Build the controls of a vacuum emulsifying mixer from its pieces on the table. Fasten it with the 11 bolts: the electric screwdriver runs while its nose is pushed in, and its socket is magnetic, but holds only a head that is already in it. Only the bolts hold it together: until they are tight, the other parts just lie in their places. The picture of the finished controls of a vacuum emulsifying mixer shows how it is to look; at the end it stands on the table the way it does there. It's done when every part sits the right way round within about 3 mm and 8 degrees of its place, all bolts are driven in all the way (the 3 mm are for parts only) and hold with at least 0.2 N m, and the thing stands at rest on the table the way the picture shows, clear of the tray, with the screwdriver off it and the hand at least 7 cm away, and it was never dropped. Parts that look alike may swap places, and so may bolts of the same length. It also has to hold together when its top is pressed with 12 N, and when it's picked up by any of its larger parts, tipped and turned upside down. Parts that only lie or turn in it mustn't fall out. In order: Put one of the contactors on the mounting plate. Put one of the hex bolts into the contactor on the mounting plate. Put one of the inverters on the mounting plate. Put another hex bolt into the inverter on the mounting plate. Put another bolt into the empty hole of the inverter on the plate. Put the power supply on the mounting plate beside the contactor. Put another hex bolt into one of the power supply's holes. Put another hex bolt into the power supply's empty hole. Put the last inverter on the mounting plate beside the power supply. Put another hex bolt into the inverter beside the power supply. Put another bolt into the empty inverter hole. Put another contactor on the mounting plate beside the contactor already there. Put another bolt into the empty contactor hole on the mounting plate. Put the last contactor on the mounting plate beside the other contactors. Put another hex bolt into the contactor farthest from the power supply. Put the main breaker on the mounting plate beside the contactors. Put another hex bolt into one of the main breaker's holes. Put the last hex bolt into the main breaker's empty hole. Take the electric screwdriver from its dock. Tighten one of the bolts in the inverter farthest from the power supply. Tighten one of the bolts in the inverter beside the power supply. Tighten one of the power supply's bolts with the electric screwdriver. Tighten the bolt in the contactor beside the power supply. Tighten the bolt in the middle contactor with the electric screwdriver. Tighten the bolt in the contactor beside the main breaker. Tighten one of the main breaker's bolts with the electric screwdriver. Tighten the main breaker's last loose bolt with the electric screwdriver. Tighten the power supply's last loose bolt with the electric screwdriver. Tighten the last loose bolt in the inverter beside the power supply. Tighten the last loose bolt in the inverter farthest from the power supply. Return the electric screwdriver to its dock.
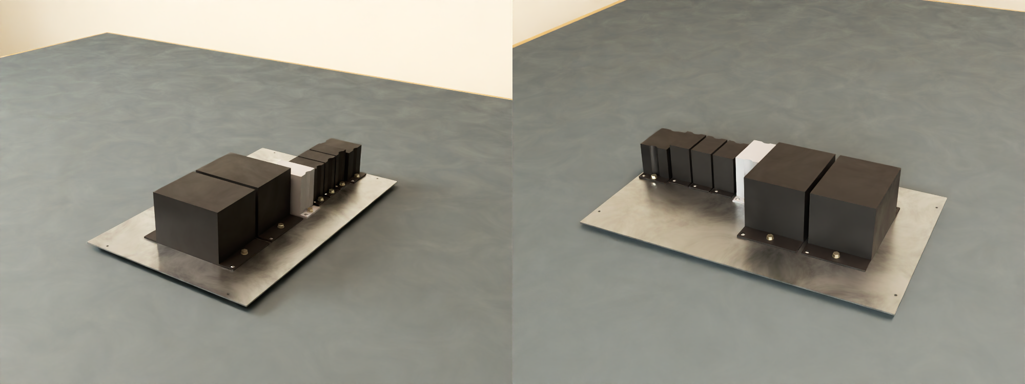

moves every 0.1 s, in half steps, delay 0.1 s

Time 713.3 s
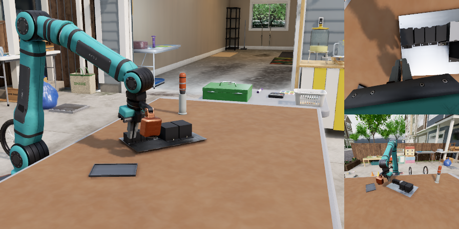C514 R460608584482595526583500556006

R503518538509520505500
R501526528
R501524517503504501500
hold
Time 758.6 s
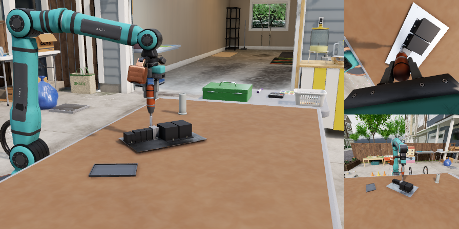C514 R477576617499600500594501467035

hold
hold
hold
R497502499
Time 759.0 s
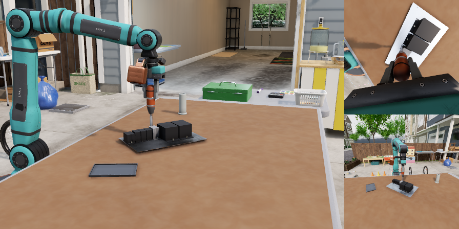C514 R477577617500600500594500467035

hold
hold
R498504501
hold
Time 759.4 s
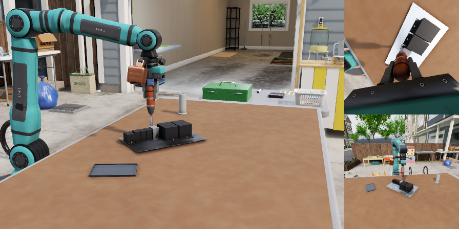C514 R477577617500600500594500467035

R498504501
R497504499
hold
hold
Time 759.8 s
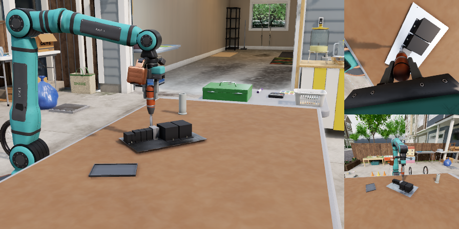C514 R477577617500600500594500467035

R498504501
hold
hold
R498504501
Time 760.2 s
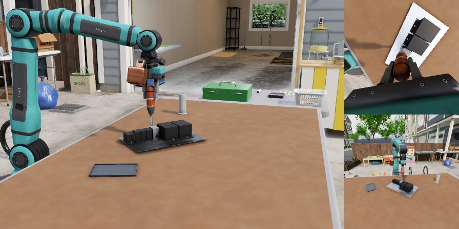C514 R477577617500600500594500467035

hold
R497506499
hold
hold
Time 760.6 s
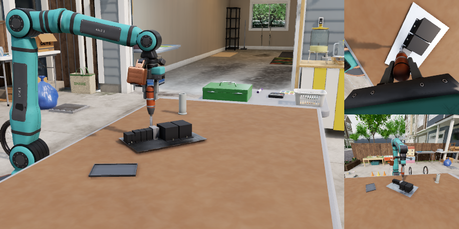C514 R477578617500600500594500467035

hold
hold
R498504501
R498506501
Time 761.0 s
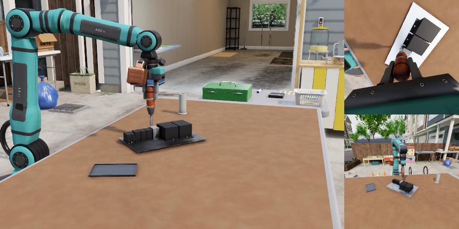C514 R477578617500600500594500467035

hold
hold
hold
hold
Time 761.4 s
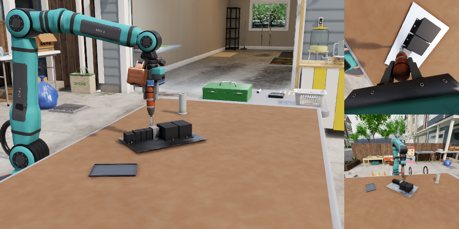C514 R477578617500600500594500467035

hold
R498506501
hold
hold
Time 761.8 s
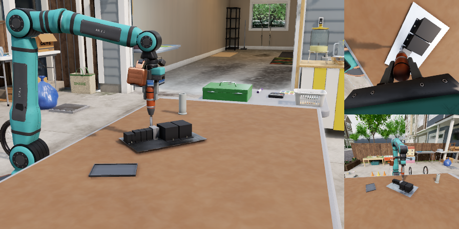C514 R477578617500600500594500467035

hold
hold
hold
hold
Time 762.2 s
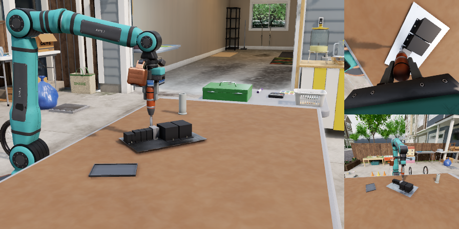C514 R477578617500600500594500467035

hold
hold
hold
hold
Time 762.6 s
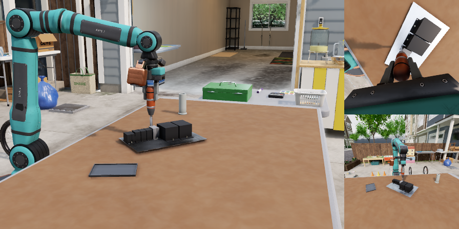C514 R477578617500600500594500467035

hold
hold
hold
hold
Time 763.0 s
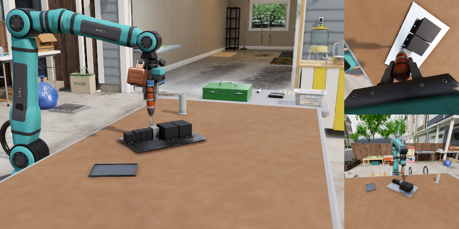C514 R477578617500600500594500467035

hold
hold
hold
hold
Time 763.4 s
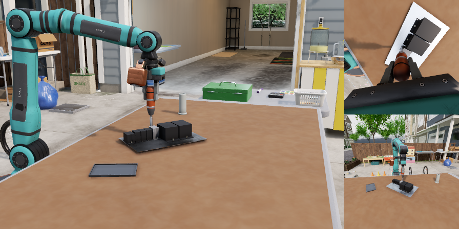C514 R477578617500600500594500467035

hold
hold
hold
hold
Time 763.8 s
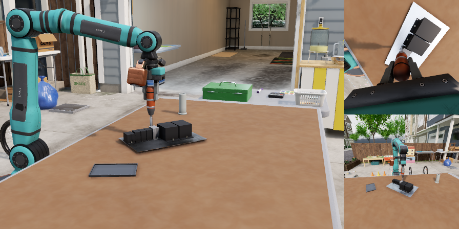C514 R477578617500600500594500467035

hold
hold
hold
hold
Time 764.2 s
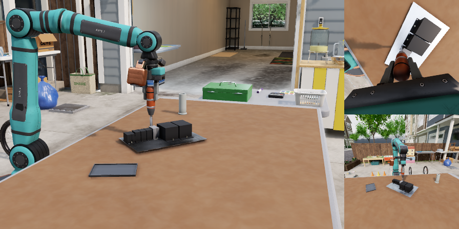C514 R477578617500600500594500467035

hold
hold
hold
hold
